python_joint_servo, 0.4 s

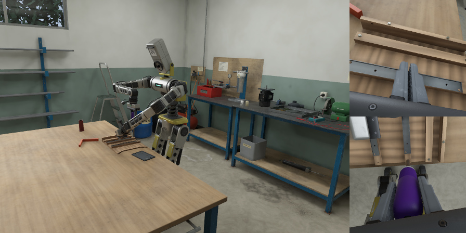R joints 81 25 -91 119 -100 90 84, 323 -42 188, 1 0 -100, 18 -98 0, 34. L joints 72 22 -117 76 -24 23 -94, 447 -39 52, 1 -79 -61, -100 -1 0, 3. Torso joints 454. Base. Camera 1187 1719 708, -57 -78 -25, -81 58 3
right.servo_j([1.409, 0.435, -1.592, 2.084, -1.752, 1.565, 1.474])
right.gripper.move(0.034)
left.servo_j([1.254, 0.388, -2.036, 1.318, -0.415, 0.398, -1.640])
left.gripper.move(0.003)
torso.move(0.454)
base.move(0.000, 0.000, 0.000)

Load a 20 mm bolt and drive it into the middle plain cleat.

right.servo_j([1.400, 0.438, -1.603, 2.084, -1.767, 1.557, 1.474])
right.gripper.move(0.024)
left.servo_j([1.255, 0.388, -2.036, 1.317, -0.415, 0.400, -1.639])
left.gripper.move(0.007)
